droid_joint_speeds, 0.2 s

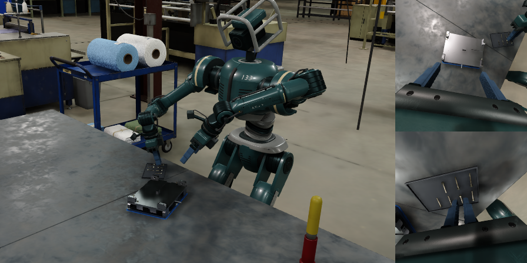R joints 28 46 -40 111 -112 100 93, 362 -216 37, -17 18 -97, -73 -68 0, 12. L joints -59 138 49 97 134 -41 -40, 523 139 231, 19 -52 -83, -94 -35 0, 90. Torso joints 373. Base. Camera 1497 1092 816, -68 -65 -34, -70 72 3

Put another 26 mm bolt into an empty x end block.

[-0.04, -0.01, -0.04, -0.07, -0.06, -0.08, -0.06, 0.89, 0.00, 0.00, 0.00, 0.00, 0.00, 0.00, 0.00, 0.18, 0.000, 0.000, 0.000, 0.00]
